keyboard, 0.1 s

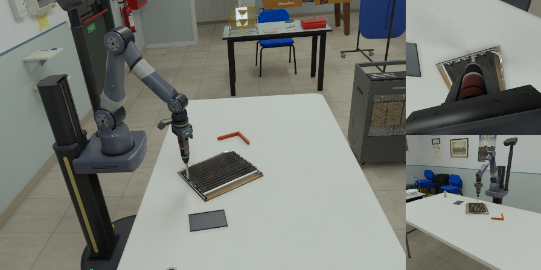R -162 805 1354, -1 100 0, -50 0 87, 37. Base. Camera 986, -5 48 88, 100 10 0

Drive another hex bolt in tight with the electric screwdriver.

> x37
